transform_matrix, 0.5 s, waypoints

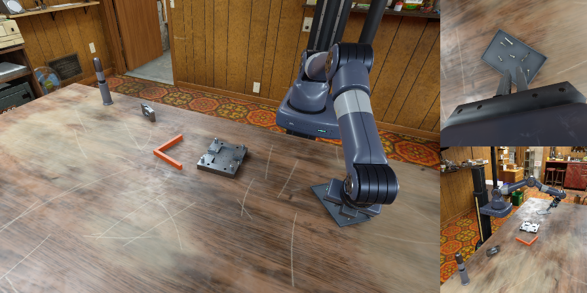R 576 175 803, -55 -1 -84, 4 100 -3, 13. Base. Camera 1113 52 1318, -74 -32 -60, -41 91 2
matrix: -0.837 0.036 -0.547 0.576 0.048 0.999 -0.007 0.175 0.546 -0.032 -0.837 0.803; gripper: 0.013
base: 0.000 0.000 0.000

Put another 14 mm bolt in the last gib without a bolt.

matrix: -0.828 0.007 -0.561 0.578 0.010 1.000 -0.002 0.183 0.561 -0.007 -0.828 0.789
